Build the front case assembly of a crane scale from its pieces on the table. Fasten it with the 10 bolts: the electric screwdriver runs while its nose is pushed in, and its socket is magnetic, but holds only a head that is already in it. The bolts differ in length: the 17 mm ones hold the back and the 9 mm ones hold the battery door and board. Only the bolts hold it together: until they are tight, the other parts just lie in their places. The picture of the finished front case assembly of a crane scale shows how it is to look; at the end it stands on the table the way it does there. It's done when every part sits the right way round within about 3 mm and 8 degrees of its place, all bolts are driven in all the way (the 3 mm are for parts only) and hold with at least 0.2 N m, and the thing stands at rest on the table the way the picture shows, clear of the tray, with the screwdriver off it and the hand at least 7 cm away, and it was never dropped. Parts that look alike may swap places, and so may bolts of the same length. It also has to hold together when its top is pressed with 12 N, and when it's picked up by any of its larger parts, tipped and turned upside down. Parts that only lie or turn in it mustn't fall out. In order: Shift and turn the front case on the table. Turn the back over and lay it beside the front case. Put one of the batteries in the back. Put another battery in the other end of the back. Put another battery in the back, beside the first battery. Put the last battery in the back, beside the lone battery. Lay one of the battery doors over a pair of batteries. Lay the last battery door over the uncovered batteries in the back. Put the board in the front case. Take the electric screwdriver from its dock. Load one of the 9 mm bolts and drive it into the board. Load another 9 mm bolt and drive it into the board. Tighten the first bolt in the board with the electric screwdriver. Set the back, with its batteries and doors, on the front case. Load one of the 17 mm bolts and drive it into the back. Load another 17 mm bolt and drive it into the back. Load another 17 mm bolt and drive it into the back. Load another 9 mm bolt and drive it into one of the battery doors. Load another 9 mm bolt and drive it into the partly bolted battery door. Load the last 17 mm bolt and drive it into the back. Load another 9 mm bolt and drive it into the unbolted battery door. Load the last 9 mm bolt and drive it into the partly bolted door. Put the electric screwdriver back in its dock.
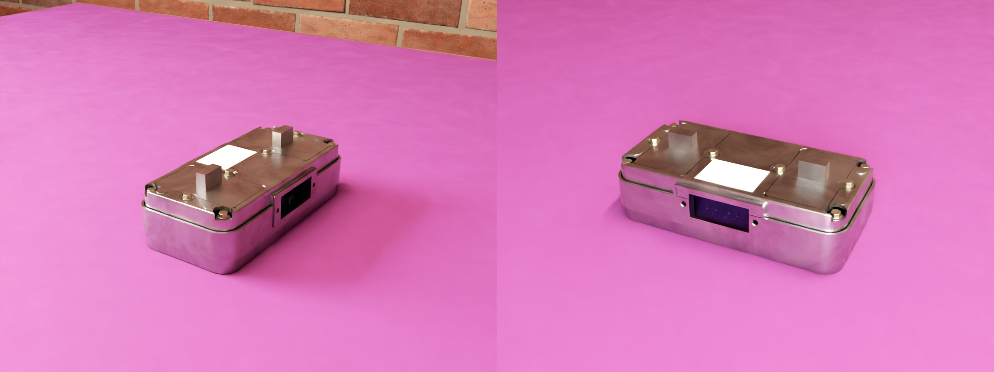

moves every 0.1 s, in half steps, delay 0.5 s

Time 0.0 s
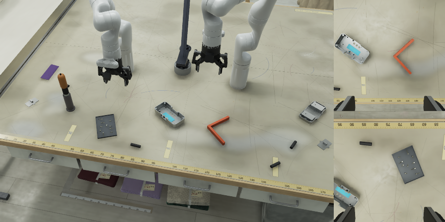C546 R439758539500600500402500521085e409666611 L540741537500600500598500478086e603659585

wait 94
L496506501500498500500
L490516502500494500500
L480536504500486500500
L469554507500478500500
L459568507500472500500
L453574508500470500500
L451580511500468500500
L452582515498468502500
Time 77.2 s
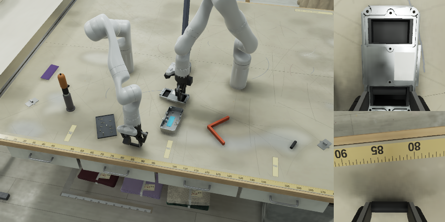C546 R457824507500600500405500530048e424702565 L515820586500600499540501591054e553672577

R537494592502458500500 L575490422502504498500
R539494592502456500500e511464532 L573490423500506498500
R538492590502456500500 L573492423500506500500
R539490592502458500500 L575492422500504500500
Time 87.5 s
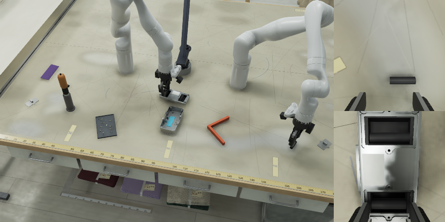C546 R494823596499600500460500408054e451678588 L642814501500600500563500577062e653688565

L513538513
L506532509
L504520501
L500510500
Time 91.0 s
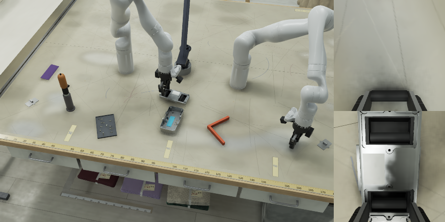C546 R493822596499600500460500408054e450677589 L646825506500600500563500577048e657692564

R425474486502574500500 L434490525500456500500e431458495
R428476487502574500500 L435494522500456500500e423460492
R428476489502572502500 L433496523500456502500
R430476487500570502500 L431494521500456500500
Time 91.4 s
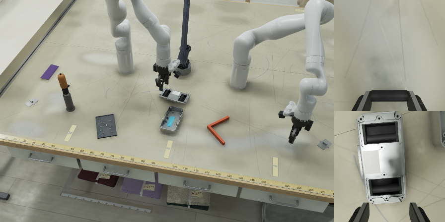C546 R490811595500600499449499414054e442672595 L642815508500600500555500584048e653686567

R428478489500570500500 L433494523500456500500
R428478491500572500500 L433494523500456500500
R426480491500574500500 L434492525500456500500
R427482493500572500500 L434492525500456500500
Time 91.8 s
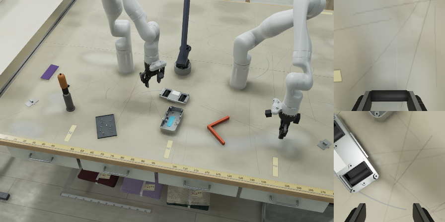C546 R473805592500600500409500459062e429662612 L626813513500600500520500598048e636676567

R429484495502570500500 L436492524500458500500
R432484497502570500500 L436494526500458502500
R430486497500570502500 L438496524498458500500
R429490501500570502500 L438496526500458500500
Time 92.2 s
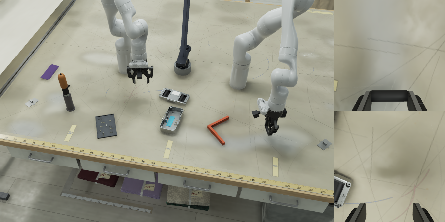C546 R460800590500600500400500505062e425659623 L613812517500600500491500600048e627673567

R429492503500568500500 L439494528500460500500
R429492503500568500500 L441492531500460500500
R428494506500570502500 L444494533500460500500
R428496506500570502500 L443496531500460500500
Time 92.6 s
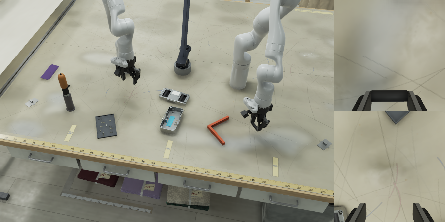C546 R445797589501600500416500555062e424656634 L599810522500600500459500591048e615668568

R427498512500570500500 L445496530500460500500
R425498514500572500500 L446496532500458500500
R428502518500572502500 L448496532500460500500
R432504519500570502500 L448496534500462500500
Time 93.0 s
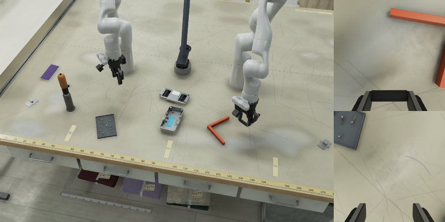C546 R429795589501600500455500589062e425655640 L587809528500600500433500575048e604665571

R431506521500570502500 L449496538500460500500e453492529
R429506522500570502500 L447496538500460500500e444492535
R429508524500572500500 L449498538500460500500e440494536
R430510526500572500500 L449498540500462500500e443496537
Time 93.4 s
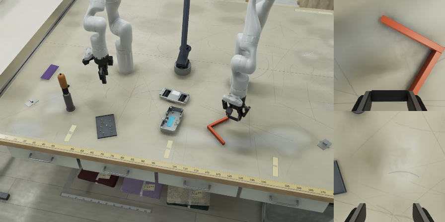C546 R411794592501600500514500599062e424655642 L573808536500600500412500548048e592663575

R430514528500572502500 L449498538500462500500e445496541
R429516530500572502500 L451500539500462500500e447498540
R431518531500572502500 L454500541500462500500
R433520531500572502500 L456500540500462500500
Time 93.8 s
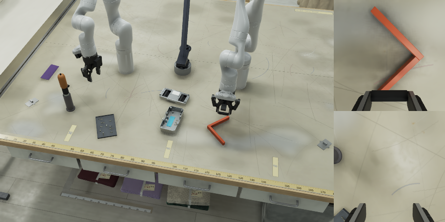C546 R398796596500600500557500582062e422655641 L564808543500600500403500523048e584662580

R433520531500572500500 L458502540500462500500
R431520531500574500500 L458502542500462500500
R430520528500574502500 L458502542500464500500
R433520529500572502500 L456502540500464500500
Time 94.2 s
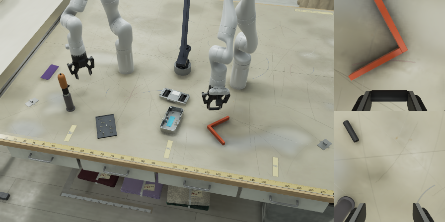C546 R381799603500600500594500534062e415657637 L552808552500600500400500490048e571661590

R440526527500562502500 L456502540500462500500
R452540525500552500500 L456504542500462500500
R470542515500532500500 L456504544500462500500e465506538
R489532506500514502500 L456502544500464500500
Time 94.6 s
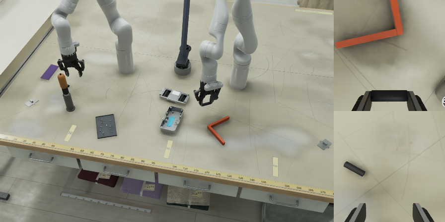C546 R368803609501600500599499486062e409659634 L544808560500600500406500466048e566661594

R500518500500502502500 L458502544500462502500
L459504546500462502500
L457506546502462500500
R500500500 L457510546502460500500
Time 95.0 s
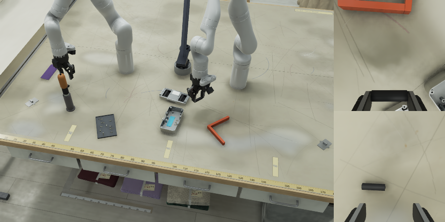C546 R357810614500600500584499445062e398663629 L534809569501600500419500441048e560662601

R500500500 L465526538500466500500
L477542526500478500500
L488544511500490502500
L497536505
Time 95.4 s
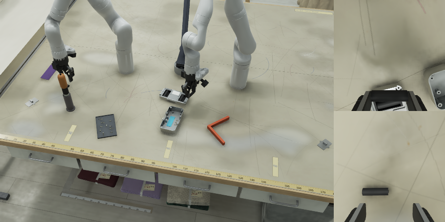C546 R356813615500600500582500443062e394666626 L525809579500600499439500420048e554663609

L502520500
L502508500
hold
hold
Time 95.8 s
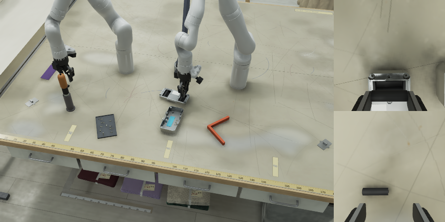C546 R356813615500600500582500443062e394666626 L518816586501600500458500409048e545667615

hold
hold
hold
hold
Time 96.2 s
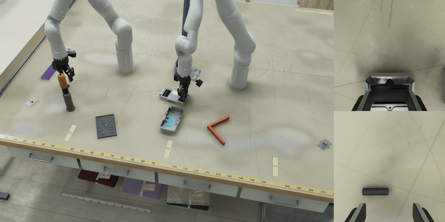C546 R356813615500600500582500443062e394666626 L518820586500600500458500409048e541669612

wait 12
L500502500496498501500
L498504500493498504500
L498506502487500505500
L500506500485500507500
L502508500489500505500
L500510502
L499508504503500497500
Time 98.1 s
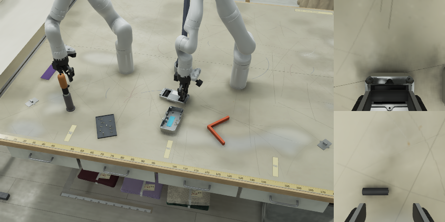C546 R356813615500600500582500443062e394666626 L518820586500600498459498409048e541669613

L500506502509500496500
L500504498513500495500
L500504498515500495500
L500502498
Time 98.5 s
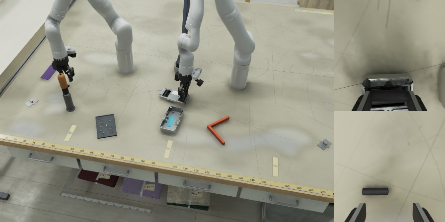C546 R356813615500600500582500443062e394666626 L518821586496599490459489409048e541669617

L500500500504500499500
hold
hold
hold
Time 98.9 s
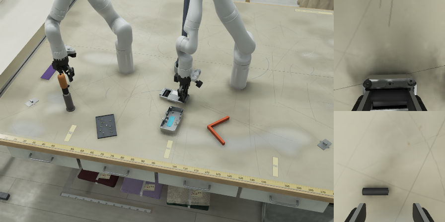C546 R356813615500600500582500443062e394666626 L518823586499600497459497409048e539671614

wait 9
L500500500500500500515
L500500500500500500506
hold
hold
hold
hold
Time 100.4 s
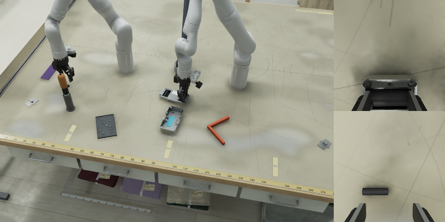C546 R356813615500600500582500443062e394666626 L518823586500600500459500409048e539671611

hold
hold
hold
hold
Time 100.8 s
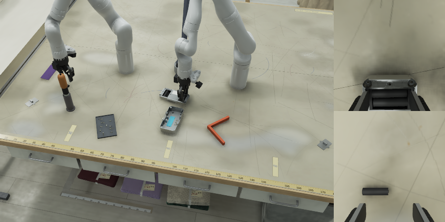C546 R356813615500600500582500443062e394666626 L518823586500600500459500409054e539671611

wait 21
R498504500
R493510504
R487520507
R484530512
R483538514
R483538514
R486534511
R493528506
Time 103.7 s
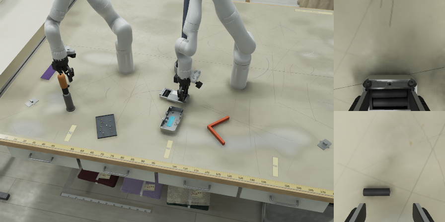C546 R355815615500600500582500443062e393666626 L518823586500600500459500409054e539671611

R496520501
hold
R500502502500498500500
hold
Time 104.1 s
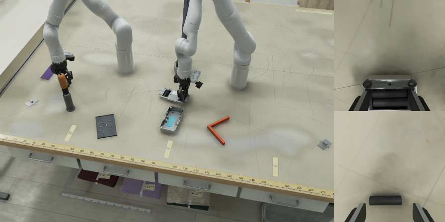C546 R352823618500600500583500443062e385671625 L518823586500600500459500409054e539671611

hold
R500500500500500500482
hold
hold
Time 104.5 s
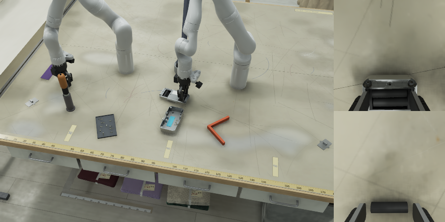C546 R351826618500600500583500444062e380674625 L518823586500600500459500409054e539671611

R502502500
hold
R500500498500500500494
hold
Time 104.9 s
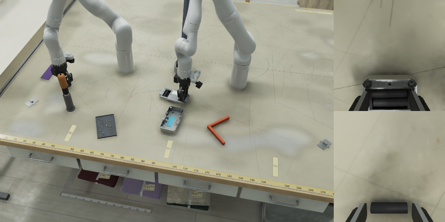C546 R351826618500600500583500444050e380673625 L518823586500600500459500409054e539671611

R500500500
hold
hold
hold
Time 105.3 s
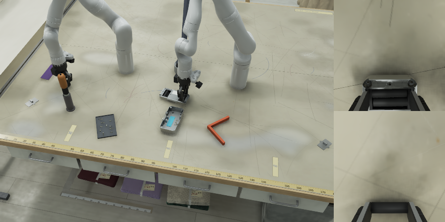C546 R351826618500600500583500444048e380673625 L518823586500600500459500409054e539671611

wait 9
R500498500 L500498500
R500488500 L500488498
R500472498 L499470496
R505454495500502500500 L505450493
R520446487500506500500 L514442481500502498470
R543448474500514500500 L533456456500504498500
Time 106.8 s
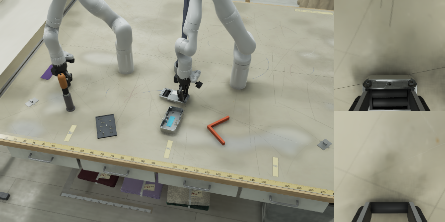C546 R351826618500600500583500444048e380673625 L518823586500600500459500409054e539671611

R564456464502520500500 L551476436502506498500
R575464459502522500500 L561490425502508500500
R577470459500522500500 L561494423500508500500
R575476457500522500500 L565496422500508500500
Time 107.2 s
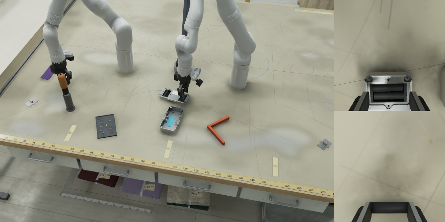C546 R351820618500600500583500444048e385670626 L518817585500600500459500409054e544668613

R570478456500522500500 L567494422500508500500
R571478458502520498500 L569494422500508498500
R568478463500518500500 L569494423498506498500
R566480467500518500500 L574496427500506500500
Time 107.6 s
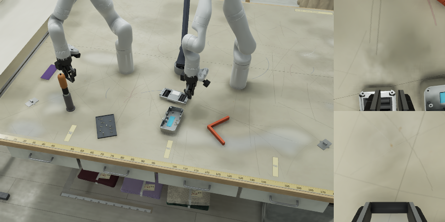C546 R364810611500600500574500433048e401663625 L528810573500600500455500411024e553664607

R565482471500518498500 L577496430500508500500
R565484471500518498500 L577498432500508498500
R566484473500518498500 L579498438500508498500
R566484475500518500500 L583498439500508500500
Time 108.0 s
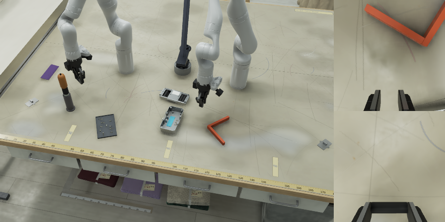C546 R379805602500600500563500422048e415659625 L542809557500600500449500414024e558663596

R565488480500518500500 L587498440498508500500
R566490482500518500500 L590498442498508500500
R568490483500518498500 L591498447500506500500
R568492483500518498500 L592500451500506498500
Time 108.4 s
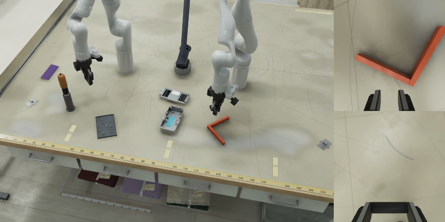C546 R395801595500600500550500413048e426657630 L561808540500600501444501417024e566664584

R566496485500518498500 L593502455500508498500
R567498489500516500500 L594500461500508500500
R570498491500516500500 L595502465500508500500
R572498492500518498500 L596502469500508500500
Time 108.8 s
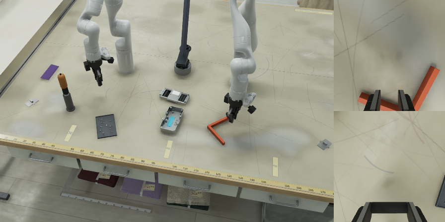C546 R410798591500600500537500407048e432656633 L579807528500600500439500421024e575666574

R572500492500518498500 L600502470500508500500
R574502494500518498500 L603502473498508498500
R576504494500518500500 L602502478498508500500e547516473
R575506498500518500500 L601504484500508500500
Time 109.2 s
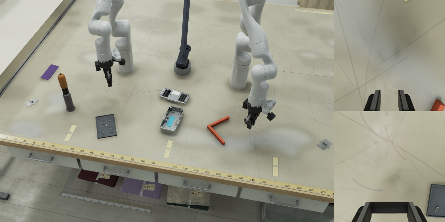C546 R422798588500600500527500404048e434656635 L597807520500600501435500424024e582667568

R574510502502518498500 L601506486500506500500
R575512506502520498500 L600508490500506500500
R579512507500520498500 L603504492500508500500
R580516511500520500500 L601502494500508500500
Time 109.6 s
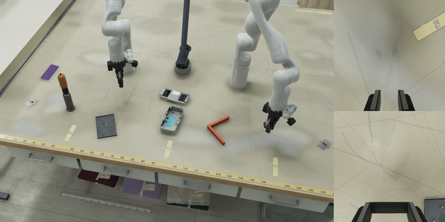C546 R440798587500600500512500401048e439656635 L621808513500600500430500429024e596672560

R581518513500522500500e546508488 L601504494500508498500
R583518515500522498500 L603504494500508498500
R587518516500522498500 L601504492500508500500
R590520517500524498500 L599506493498506500500
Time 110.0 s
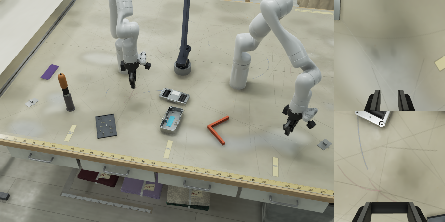C546 R454799587500600501499501400048e443656632 L640809511500600500427500432024e605675555

R588524520500524500500 L590510493498506500500
R581530515500520498500 L574522494500506500500
R569536514502516498500 L552532495
R543542509502510498500 L526536498500502500500
